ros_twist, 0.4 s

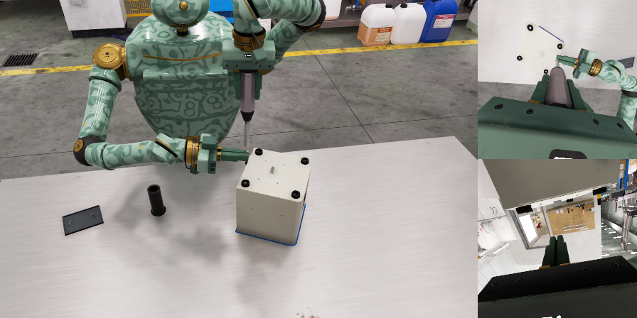R 511 161 1022, 9 99 -9, -100 9 0, 2. L 510 168 1214, -1 0 -100, -9 -100 0, 33. Base. Camera 1255 90 1667, -75 6 -66, 8 100 0

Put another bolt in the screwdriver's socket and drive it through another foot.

right_twist: {linear: {x: -0.005, y: -0.004, z: 0.017}, angular: {x: 0.00, y: 0.00, z: 0.00}}
right_gripper: {position: 0.000}
left_twist: {linear: {x: 0.000, y: 0.000, z: 0.000}, angular: {x: 0.00, y: 0.00, z: 0.00}}
left_gripper: {position: 0.023}
cmd_vel: {linear: {x: 0.000, y: 0.000}, angular: {z: 0.000}}
